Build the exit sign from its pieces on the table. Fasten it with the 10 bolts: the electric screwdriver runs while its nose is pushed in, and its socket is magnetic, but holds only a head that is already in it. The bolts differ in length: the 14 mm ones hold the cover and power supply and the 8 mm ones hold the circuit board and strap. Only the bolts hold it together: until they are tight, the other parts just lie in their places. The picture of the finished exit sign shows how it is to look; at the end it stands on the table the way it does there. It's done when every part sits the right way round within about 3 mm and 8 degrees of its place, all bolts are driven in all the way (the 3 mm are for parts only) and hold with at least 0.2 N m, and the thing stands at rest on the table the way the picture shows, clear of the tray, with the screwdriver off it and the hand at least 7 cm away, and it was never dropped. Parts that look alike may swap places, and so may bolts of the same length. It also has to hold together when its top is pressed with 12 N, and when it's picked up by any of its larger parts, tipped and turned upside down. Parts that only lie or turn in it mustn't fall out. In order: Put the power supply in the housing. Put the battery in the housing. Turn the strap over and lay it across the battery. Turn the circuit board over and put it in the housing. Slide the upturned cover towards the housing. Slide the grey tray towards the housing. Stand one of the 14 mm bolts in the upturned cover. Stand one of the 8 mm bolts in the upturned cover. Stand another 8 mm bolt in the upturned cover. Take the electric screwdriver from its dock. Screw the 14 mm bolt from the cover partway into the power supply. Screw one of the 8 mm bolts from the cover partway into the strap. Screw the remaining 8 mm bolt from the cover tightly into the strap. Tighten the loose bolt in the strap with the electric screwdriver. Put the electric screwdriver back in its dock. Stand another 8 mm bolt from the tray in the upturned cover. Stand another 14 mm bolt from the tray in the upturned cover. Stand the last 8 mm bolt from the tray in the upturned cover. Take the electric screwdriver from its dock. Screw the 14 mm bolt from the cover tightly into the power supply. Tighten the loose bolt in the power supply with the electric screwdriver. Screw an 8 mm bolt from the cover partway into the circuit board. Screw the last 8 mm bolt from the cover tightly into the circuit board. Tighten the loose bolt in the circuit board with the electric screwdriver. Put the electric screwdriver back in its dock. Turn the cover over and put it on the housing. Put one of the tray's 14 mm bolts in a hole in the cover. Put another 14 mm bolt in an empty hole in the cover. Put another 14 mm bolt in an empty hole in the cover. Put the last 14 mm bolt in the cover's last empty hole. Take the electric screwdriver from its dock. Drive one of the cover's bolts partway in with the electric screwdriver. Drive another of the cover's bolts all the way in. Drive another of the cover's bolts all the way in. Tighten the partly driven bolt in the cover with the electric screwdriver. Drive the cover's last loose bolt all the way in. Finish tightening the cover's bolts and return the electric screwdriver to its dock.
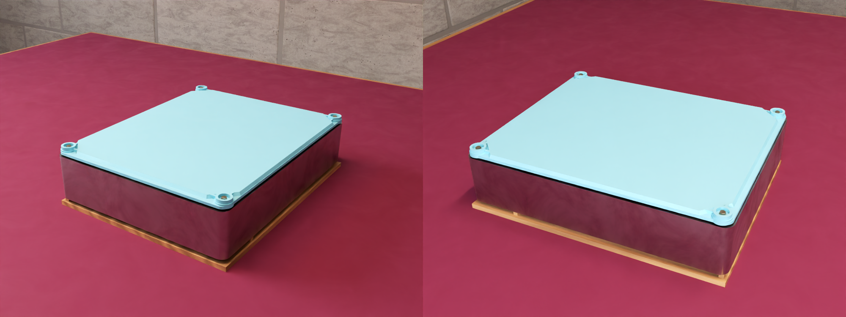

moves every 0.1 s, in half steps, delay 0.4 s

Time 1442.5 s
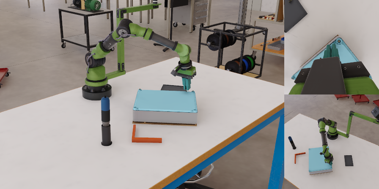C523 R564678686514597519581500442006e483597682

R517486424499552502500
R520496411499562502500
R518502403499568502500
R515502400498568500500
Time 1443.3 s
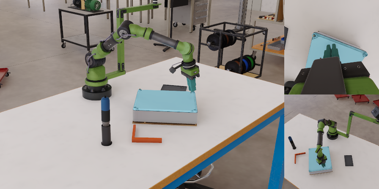C523 R569672660520598507532500405006e485600681

R496502404497560497500
R497510420498550499500
R499522453500532498500
R500528484
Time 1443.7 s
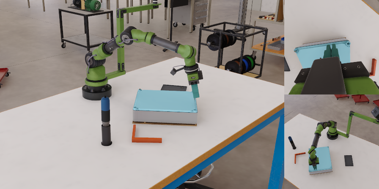C523 R570672638522597496482500402006e489607678

R501520498
R500508500
hold
hold
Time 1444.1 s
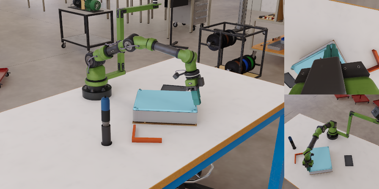C523 R569676627522597490458500409006e492613675

hold
hold
hold
hold
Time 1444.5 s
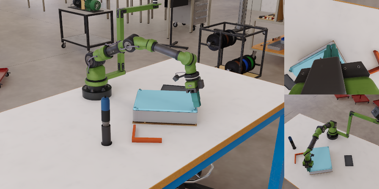C523 R569677627522597489458500409006e492613675

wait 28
R498502499498500500500
R495504497494500499500
R495504497
R498504499498500500500
hold
hold
hold
